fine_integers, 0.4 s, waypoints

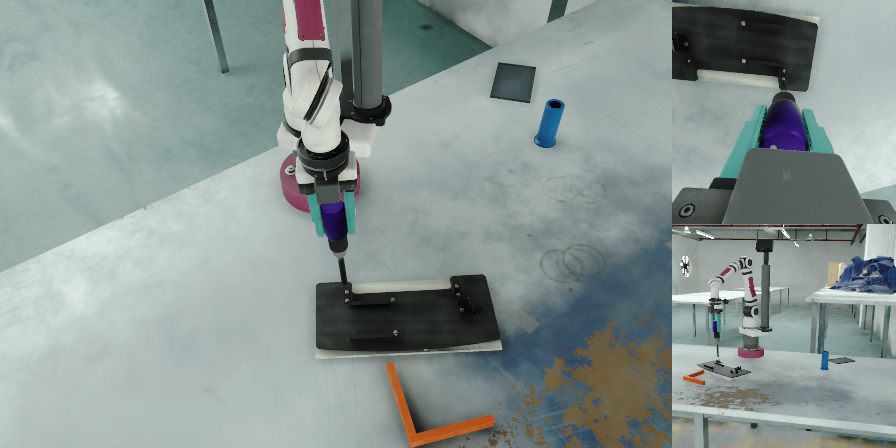R 281 107 207, -2 4 -100, 23 -97 -4, 37. Camera 812 264 857, -63 -18 -76, -21 97 -6
28103,10681,20722,-30822,-3638,244,3671

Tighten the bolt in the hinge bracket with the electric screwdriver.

27935,11450,20986,-31084,-3697,-96,0
